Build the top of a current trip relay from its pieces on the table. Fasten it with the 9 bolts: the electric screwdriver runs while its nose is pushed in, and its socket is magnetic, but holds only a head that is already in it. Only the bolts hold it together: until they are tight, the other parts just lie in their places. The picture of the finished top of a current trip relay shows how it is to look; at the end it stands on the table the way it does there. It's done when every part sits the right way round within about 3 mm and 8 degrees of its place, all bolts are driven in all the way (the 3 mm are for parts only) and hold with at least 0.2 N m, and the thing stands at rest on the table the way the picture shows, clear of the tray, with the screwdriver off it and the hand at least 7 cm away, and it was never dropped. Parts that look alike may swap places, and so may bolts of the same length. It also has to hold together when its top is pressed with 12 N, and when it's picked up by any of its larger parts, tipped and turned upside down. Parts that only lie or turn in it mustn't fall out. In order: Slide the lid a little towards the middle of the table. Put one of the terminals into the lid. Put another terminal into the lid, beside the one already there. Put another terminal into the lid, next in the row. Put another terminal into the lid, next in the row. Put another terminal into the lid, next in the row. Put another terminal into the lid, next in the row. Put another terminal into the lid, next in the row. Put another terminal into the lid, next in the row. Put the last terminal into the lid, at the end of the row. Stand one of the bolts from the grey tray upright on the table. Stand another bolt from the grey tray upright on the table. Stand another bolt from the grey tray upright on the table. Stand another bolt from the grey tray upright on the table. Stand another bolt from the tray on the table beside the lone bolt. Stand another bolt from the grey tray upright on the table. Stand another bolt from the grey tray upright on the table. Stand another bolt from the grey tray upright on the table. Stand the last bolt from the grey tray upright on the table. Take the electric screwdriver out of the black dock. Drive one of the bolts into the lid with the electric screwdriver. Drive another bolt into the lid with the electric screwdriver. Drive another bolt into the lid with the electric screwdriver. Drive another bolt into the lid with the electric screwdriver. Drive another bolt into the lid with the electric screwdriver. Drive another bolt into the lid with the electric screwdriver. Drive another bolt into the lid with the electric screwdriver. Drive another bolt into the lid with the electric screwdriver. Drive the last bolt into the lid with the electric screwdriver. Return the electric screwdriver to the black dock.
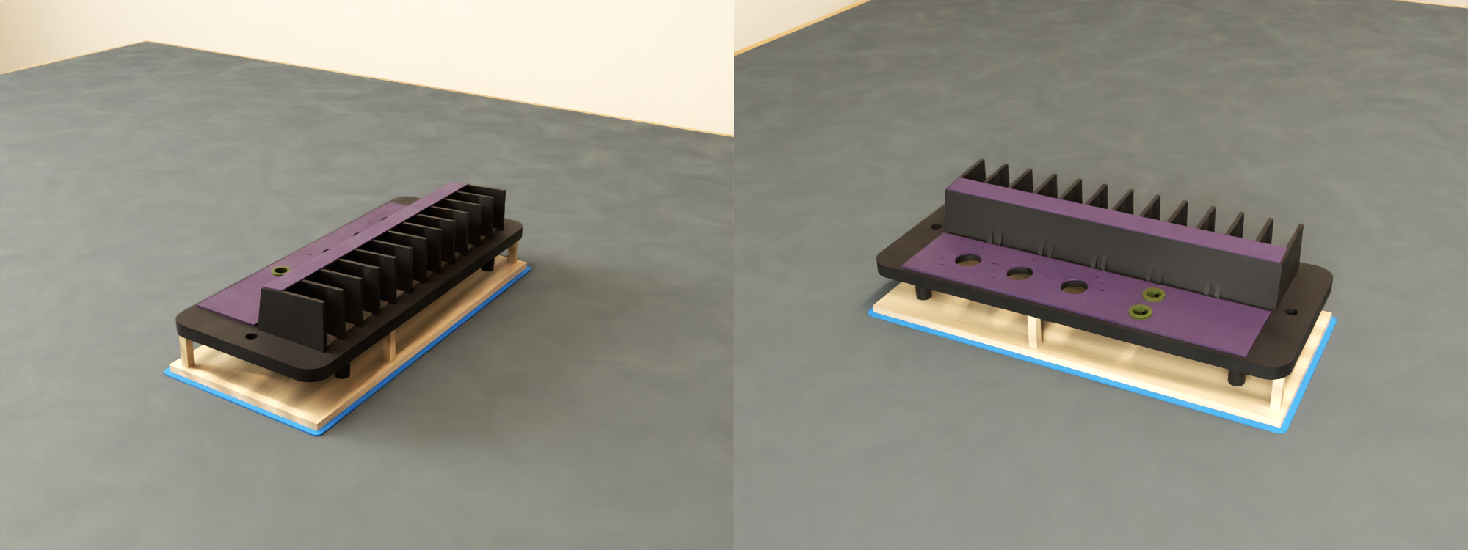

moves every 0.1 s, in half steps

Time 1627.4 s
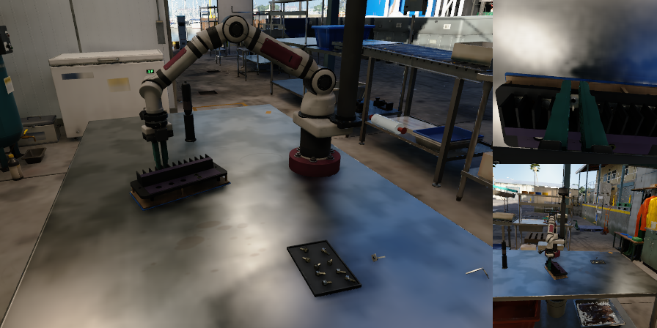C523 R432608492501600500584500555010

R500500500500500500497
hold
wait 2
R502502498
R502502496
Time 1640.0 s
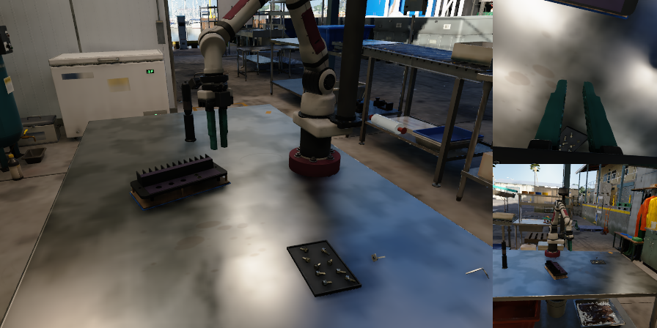C523 R480577458503599489577505564021

R582476441494494492500
R584474441494494492500
R582470441496494492500
R582468441496494492500
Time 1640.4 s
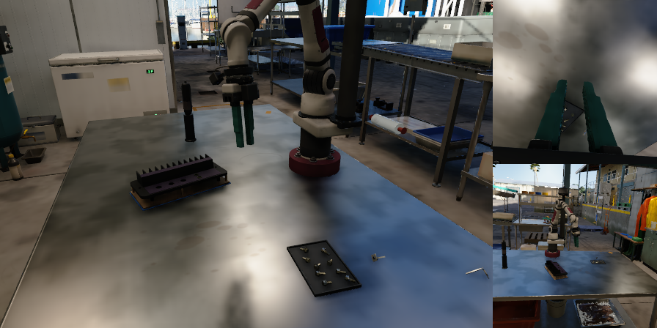C523 R499570444507599486574504567021

R582470441496494492500
R582472441496494490500
R580472441494494490500
R578474445496494492500
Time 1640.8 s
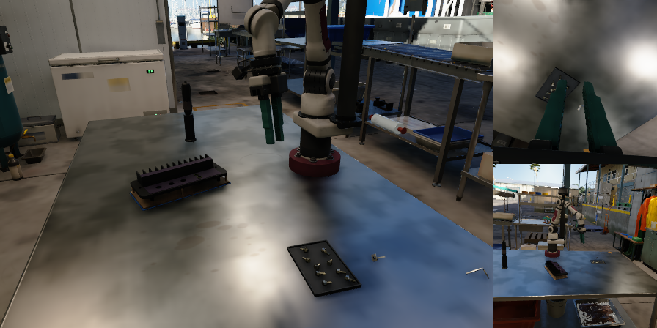C523 R516564432512598483571503570021

R572474449496494492500
R560478458498494492500
R549484464498496492500
R539488470498498494500
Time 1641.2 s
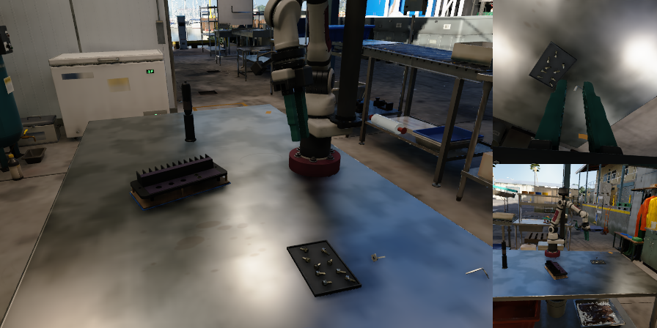C523 R528560424517597483569501572021

R531492477498498494500
R523494481
R518496487
R514496491
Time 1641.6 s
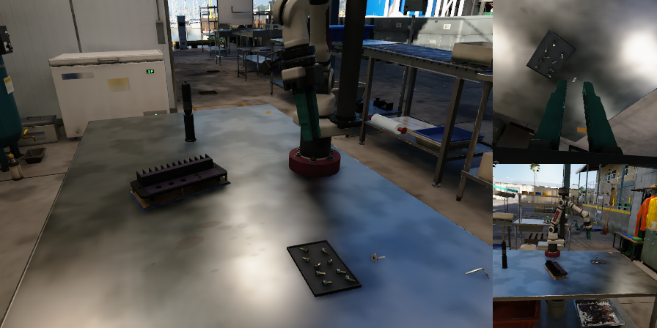C523 R533559420519597483569500573021

R510496492498498498500
R506498494
R504500498
hold
